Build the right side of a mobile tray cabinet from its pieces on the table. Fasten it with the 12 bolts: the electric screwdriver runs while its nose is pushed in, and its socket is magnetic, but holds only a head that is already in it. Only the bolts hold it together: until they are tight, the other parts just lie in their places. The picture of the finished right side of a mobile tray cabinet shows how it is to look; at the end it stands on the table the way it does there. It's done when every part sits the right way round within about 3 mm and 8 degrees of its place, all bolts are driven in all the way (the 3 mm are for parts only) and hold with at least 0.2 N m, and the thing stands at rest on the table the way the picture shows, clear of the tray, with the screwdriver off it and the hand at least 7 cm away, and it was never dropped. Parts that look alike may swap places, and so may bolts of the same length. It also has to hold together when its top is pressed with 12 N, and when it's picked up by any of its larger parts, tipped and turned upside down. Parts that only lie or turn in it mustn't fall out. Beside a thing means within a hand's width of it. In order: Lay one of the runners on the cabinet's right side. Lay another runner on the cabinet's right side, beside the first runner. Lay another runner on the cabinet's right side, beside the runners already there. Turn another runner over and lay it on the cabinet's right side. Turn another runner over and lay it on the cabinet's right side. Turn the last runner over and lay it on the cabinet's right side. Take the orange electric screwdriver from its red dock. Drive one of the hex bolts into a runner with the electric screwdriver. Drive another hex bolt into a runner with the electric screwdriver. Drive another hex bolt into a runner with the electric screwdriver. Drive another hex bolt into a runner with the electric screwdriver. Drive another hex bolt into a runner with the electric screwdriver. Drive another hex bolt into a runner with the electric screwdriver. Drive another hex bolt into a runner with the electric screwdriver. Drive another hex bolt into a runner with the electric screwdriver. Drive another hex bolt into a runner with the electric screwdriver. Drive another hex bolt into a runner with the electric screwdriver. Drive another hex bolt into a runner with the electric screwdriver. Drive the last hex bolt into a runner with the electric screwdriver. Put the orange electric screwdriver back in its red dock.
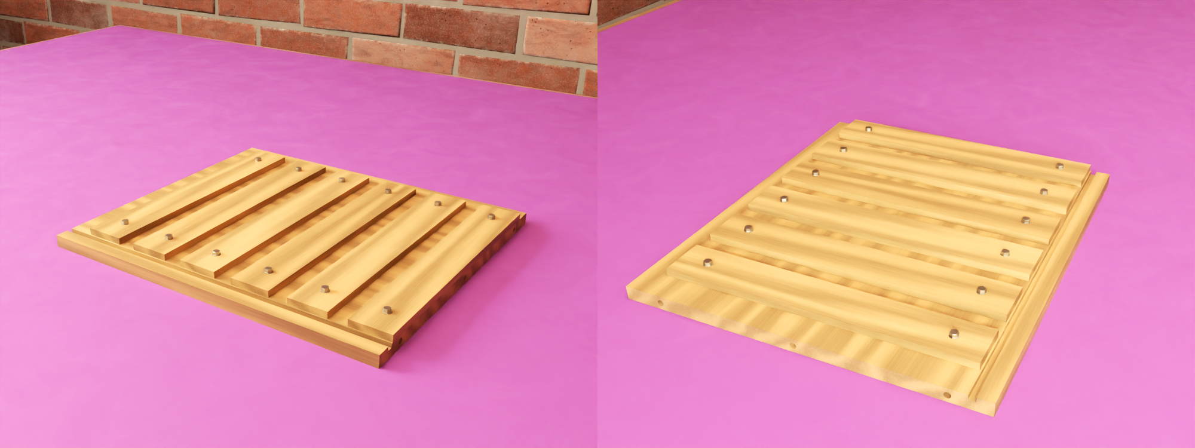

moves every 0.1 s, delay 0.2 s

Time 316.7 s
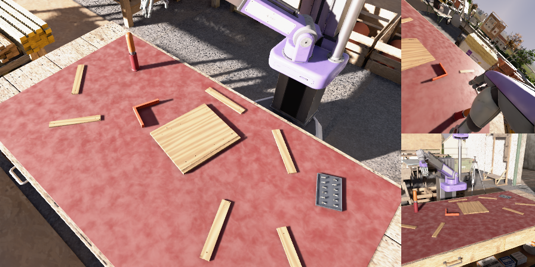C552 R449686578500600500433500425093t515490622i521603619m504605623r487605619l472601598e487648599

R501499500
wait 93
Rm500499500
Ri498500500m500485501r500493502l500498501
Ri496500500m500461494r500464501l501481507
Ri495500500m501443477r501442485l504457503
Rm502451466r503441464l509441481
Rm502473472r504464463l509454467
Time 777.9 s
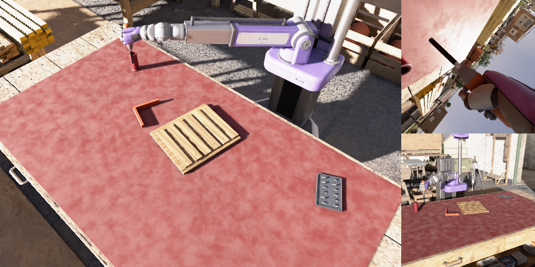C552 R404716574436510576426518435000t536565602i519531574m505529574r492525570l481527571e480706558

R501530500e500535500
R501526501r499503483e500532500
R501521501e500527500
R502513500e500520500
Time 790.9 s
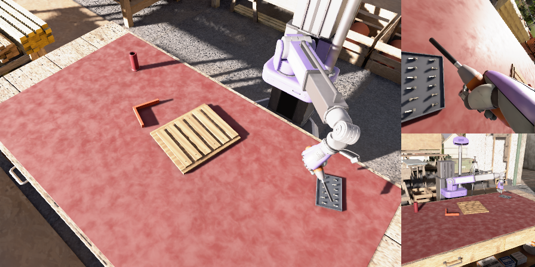C552 R608758414519591536415534459000t536565602i519531574m506529574r492525570l480527571e620707435

R495484503506484509500
R498484503506484509500m500500499
R500485502507485509500
R501486501508485509500
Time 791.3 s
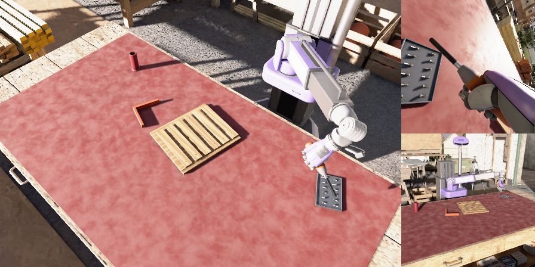C552 R605752415499589546422528444000t536565602i519531574m506529574r492525570l480527571e623704436

R502487500508485509500m499500498
R504487499508485509500
R505486497508485510500r499503484l503500480
R507486496509486510500
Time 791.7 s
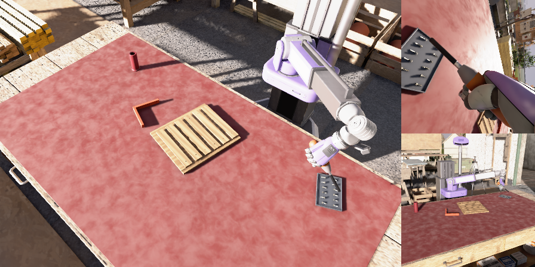C552 R604747416478582553432526432000t536565602i519531574m506529574r492525570l480527571e629702435

R509487495509486510500
R510488495509487509500
R511489494510487509500m500501499l502500480
R512490494510487510500
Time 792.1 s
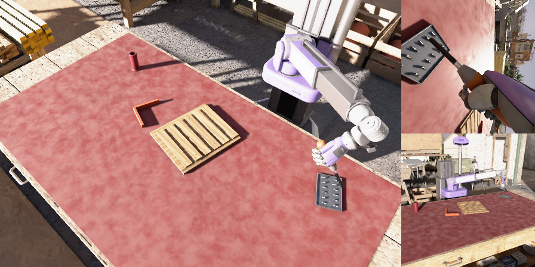C552 R606742414457571556443526422000t536565602i519531574m505529574r492525570l480527571e637702434

R515492493510487510500
R517493493510488510500t498504497
R519495493511488510500m501500498
R520497494511488510500
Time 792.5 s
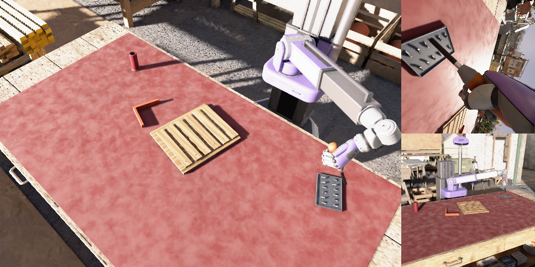C552 R610738411438556556453530417000t536565602i519531574m505529574r492525570l480527571e647704432

R519501495510490509500
R517504496508492508500
R513506497506494505500
R509507499504496503500
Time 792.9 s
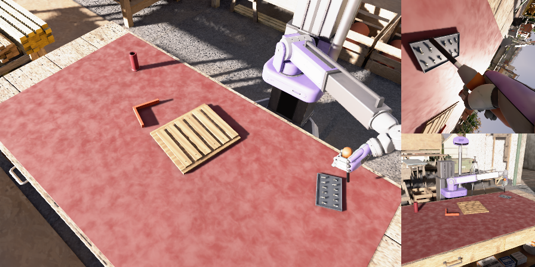C552 R618737408422535551462538416000t536565601i519531574m506529574r492525570l480527571e660710430

R504505500
R501502501i501499478m500499499
hold
hold
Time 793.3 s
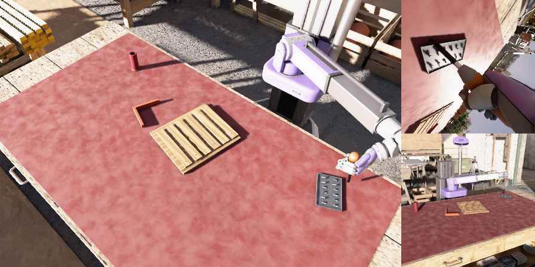C552 R622739407418529549464540416000t536565601i519531574m506529574r492525570l480527571e663714430

hold
hold
R500498501m499500498r500503483
hold
hold
hold
hold
hold
hold
Rm501500498
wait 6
R500497502499500500500
R500495503499500502500
R502493505499500506500
R503492506498500510500m500501499
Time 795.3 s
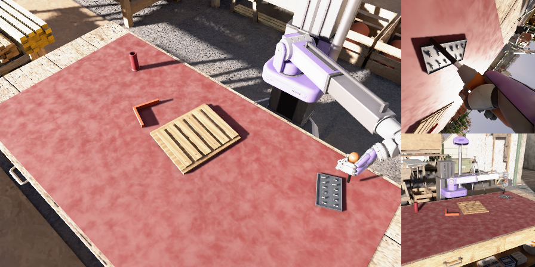C552 R622739408418529549464540416000t536565601i519531574m506529574r492525570l480527571e664714430

R505491508497499513500
R507492510497499515500
R508492511497500517500
R507493510498500516500t499504498m499500498
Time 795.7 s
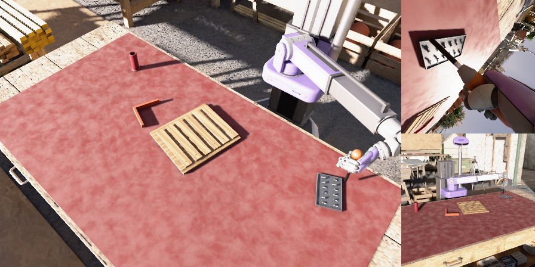C552 R623736410414518548459532415000t536565601i519531574m506529574r492525570l480527571e669719434

R505494509498500514500
R504496508498500511500
R501499505499500507500i500500479
R499501501
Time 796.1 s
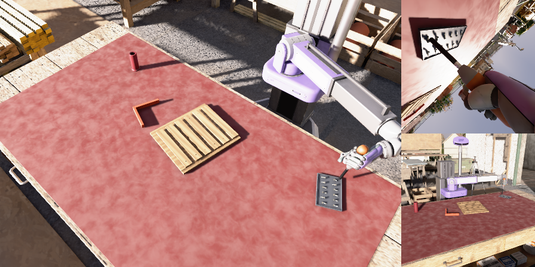C552 R625734413412502547454521414000t536565602i519531574m505529574r492525570l480527571e672725437

R498501500r499503484
Rm501500499
R499500501
hold
